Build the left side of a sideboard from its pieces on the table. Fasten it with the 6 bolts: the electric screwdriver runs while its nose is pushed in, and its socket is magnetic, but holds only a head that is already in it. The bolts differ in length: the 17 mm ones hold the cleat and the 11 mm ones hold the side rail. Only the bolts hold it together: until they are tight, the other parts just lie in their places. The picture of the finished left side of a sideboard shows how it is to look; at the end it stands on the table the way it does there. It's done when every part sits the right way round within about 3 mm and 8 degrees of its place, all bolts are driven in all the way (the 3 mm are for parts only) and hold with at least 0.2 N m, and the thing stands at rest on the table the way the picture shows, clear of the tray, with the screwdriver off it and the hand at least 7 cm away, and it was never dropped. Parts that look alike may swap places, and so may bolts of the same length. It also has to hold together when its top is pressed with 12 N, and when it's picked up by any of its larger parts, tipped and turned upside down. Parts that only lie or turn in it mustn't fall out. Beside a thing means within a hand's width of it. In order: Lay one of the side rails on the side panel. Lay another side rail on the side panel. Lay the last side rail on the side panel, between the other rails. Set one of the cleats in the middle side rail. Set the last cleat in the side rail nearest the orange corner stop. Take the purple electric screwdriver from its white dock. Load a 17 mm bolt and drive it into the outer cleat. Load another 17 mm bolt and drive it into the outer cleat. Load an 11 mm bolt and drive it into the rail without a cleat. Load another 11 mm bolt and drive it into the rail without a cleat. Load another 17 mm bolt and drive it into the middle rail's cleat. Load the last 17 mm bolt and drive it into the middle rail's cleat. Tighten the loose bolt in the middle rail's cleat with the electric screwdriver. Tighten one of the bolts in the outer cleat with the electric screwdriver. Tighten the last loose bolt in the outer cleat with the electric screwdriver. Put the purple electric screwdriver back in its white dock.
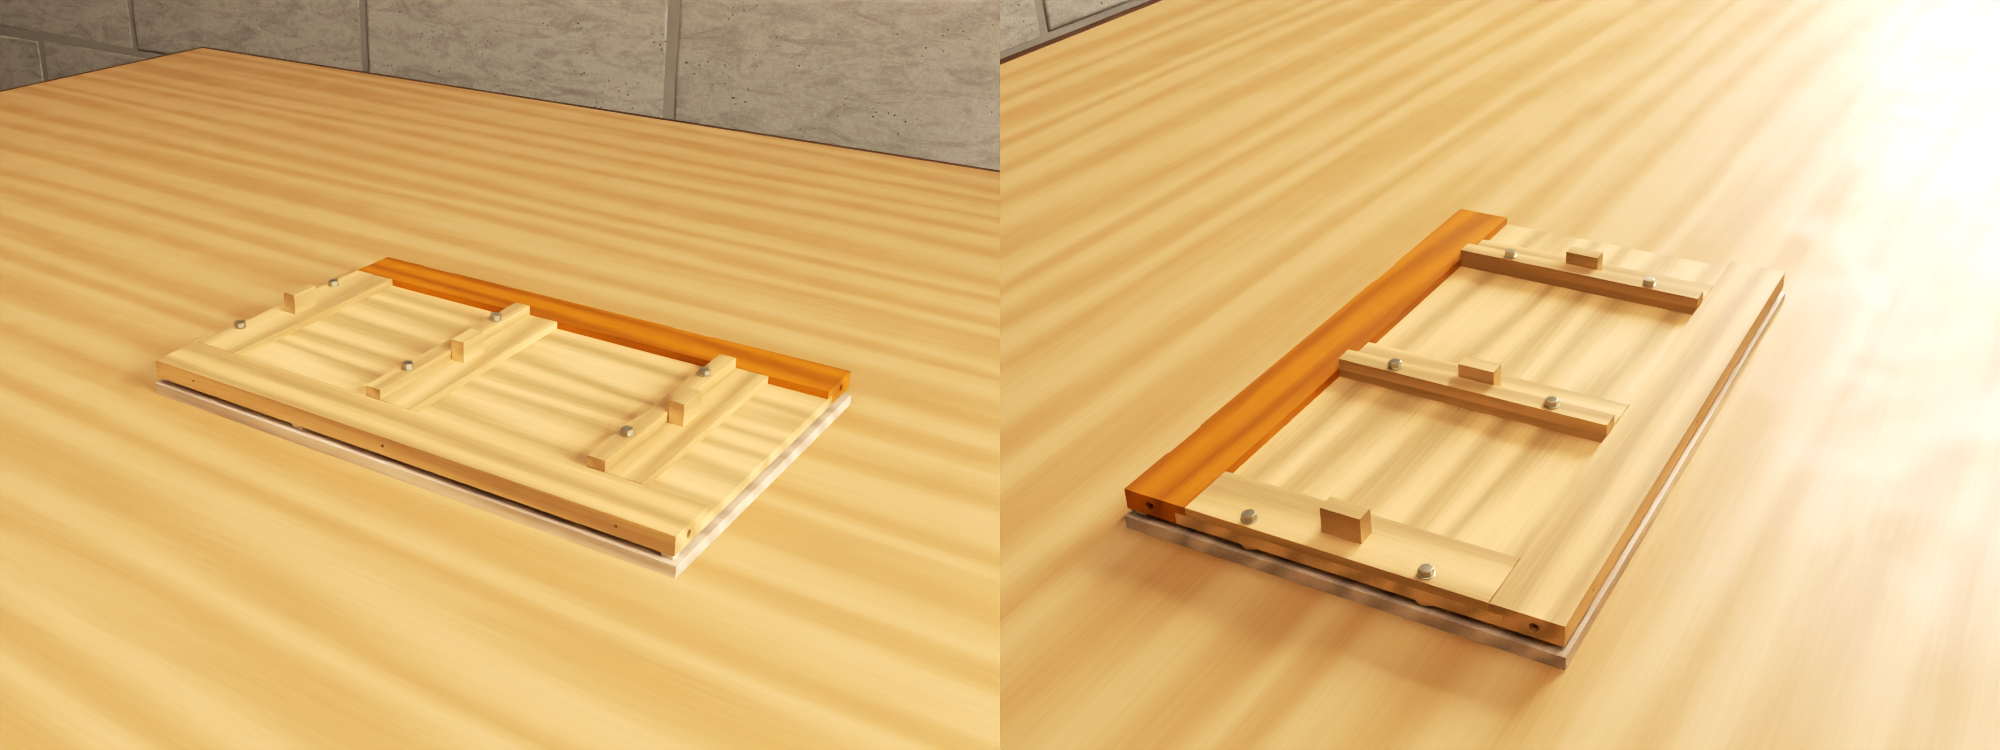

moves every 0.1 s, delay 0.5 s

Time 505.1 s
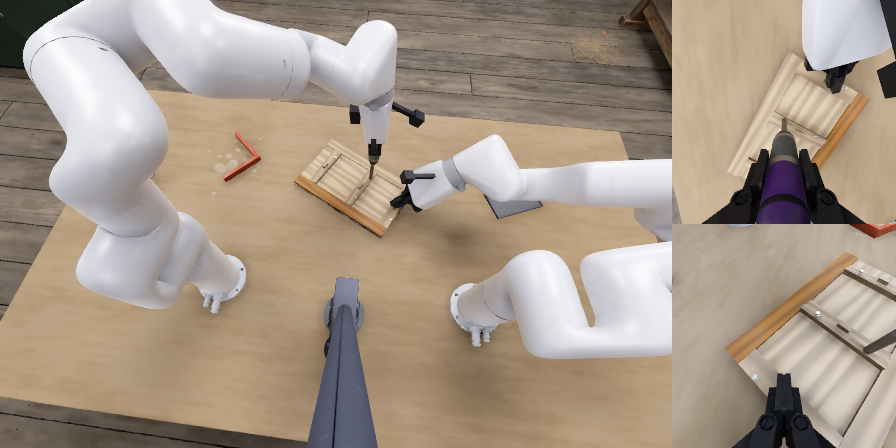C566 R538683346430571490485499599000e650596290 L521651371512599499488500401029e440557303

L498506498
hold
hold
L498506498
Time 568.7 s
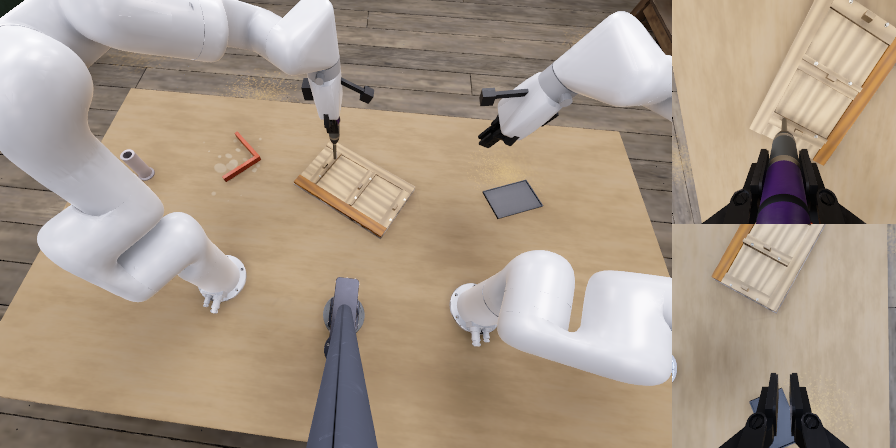C566 R586640367466594503511500599011e640581262 L495652389512599499488501401029e413558320

hold
hold
hold
hold
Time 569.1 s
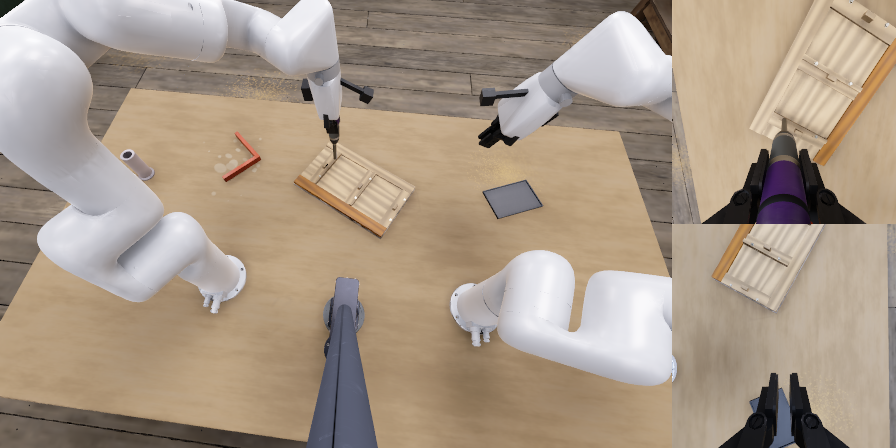C566 R586640367466594504511500599011e640581262 L495652389512599499488501401029e413558320

hold
L498506498
hold
hold
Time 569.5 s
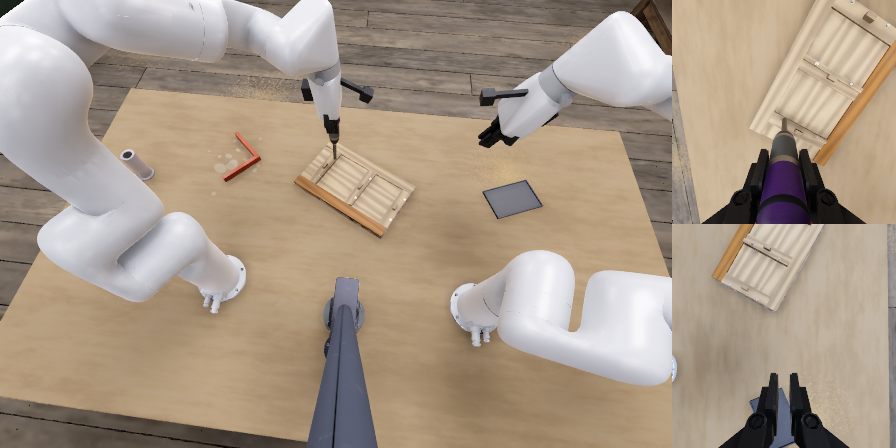C566 R586640367466594503511500599011e640581262 L495652390513599499489501401029e413558320

hold
hold
hold
hold
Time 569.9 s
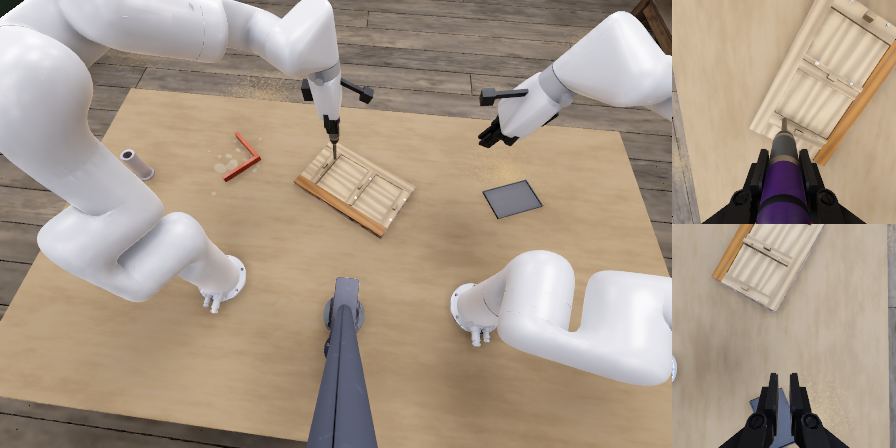C566 R586640367466594504511500599011e640581262 L495652389512599499488501401029e413558320

L498505499
L498503499
L499500499
L499500500
L499500500
L499501500
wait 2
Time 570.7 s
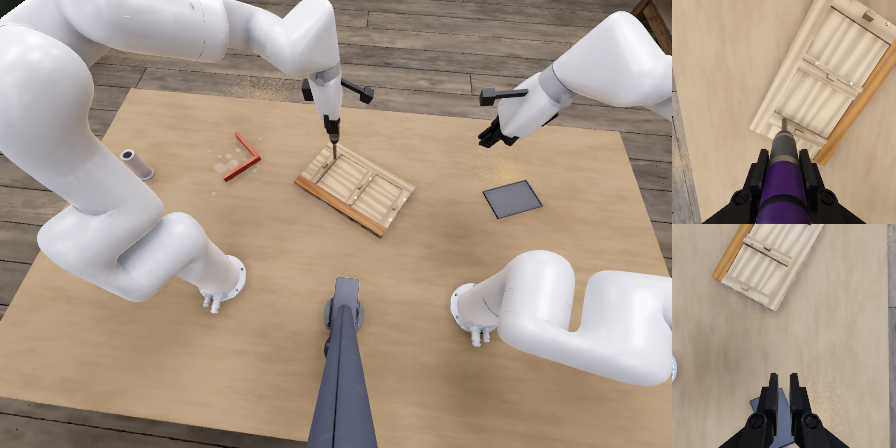C566 R586640367466594503511500599011e640581262 L495652389512599499488501401029e413558320

hold
hold
hold
hold
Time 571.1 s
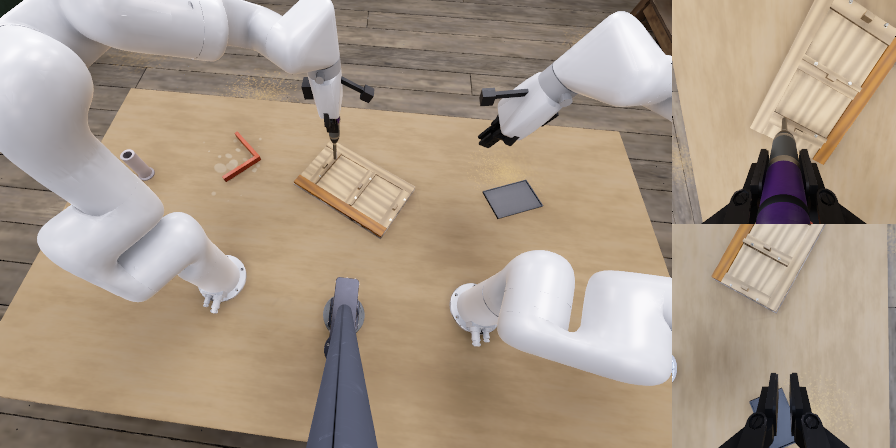C566 R586640367466594503511500599011e640581262 L495651390512599499488501401029e413558320

L499503500
L499505499
L498506499
L498506499
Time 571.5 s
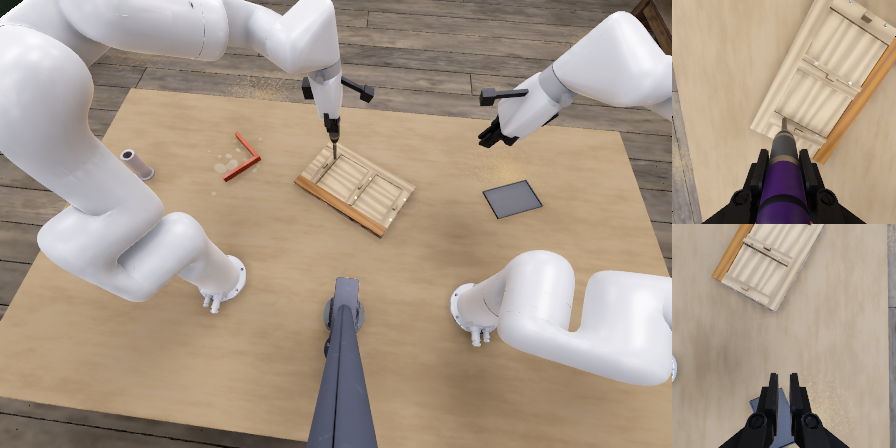C566 R586640367466594503511500599011e640581262 L495651390512599499488501401029e413558320

L498505499
hold
hold
hold
hold
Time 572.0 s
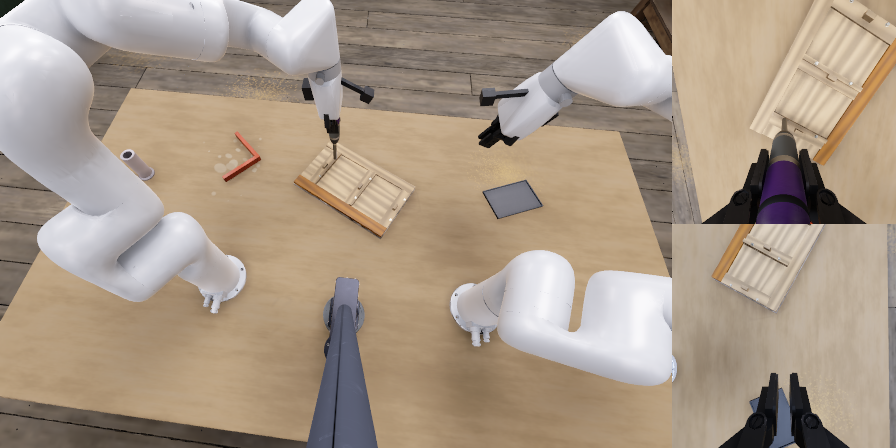C566 R586640367466594504511500599011e640581262 L495652390512599499489501401029e413558320

hold
L499502499
L499499500
L499499500
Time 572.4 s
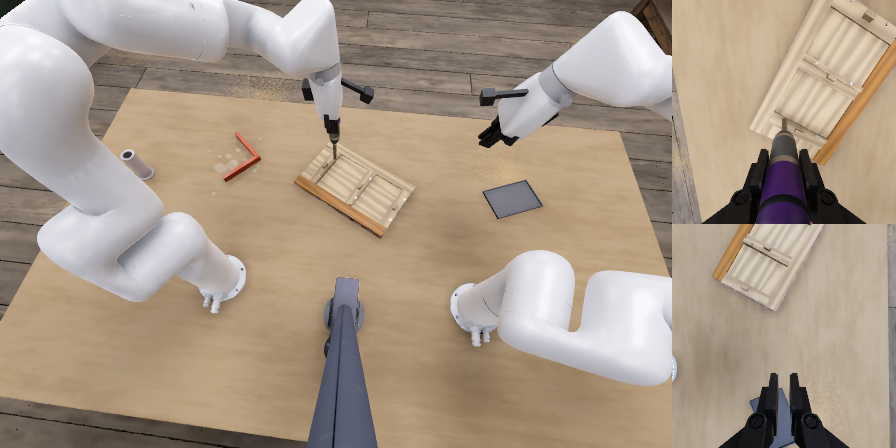C566 R586640367466594503511500599011e640581262 L495652389512599499488501401029e413558320

L499500500
hold
L500501500
hold
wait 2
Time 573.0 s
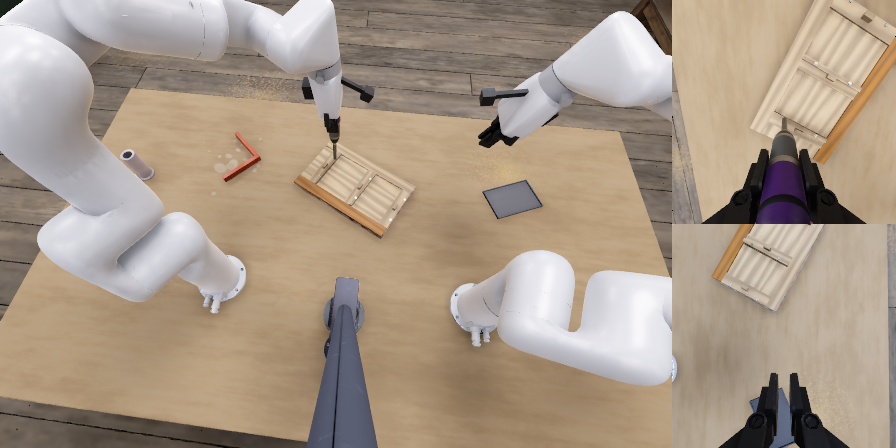C566 R586640367466594503511500599011e640581262 L495651390512599499488500401029e413558320

hold
hold
hold
L499500501500500499500
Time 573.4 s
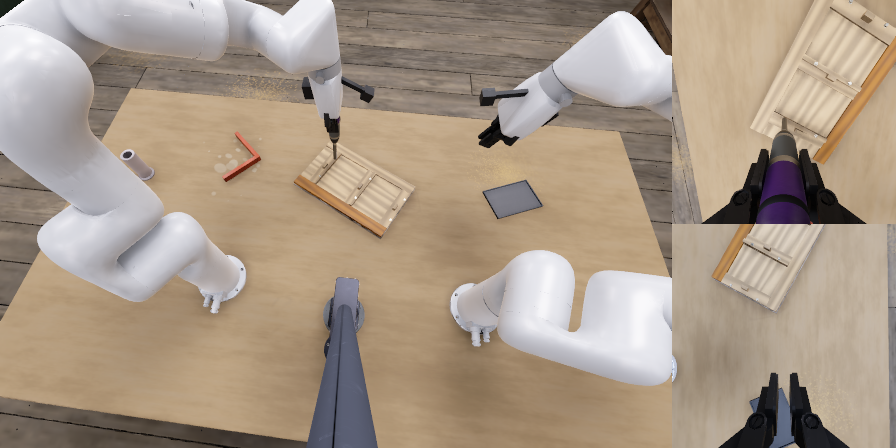C566 R586640367466594503511500599011e640581262 L495651390512599499488500401029e413558320

L497500501500500498500
L496500501499500496500
L496500501499500496500
L496500501500500496500
L495500500500500496500
L493501501499500495500
L492501501499500493500
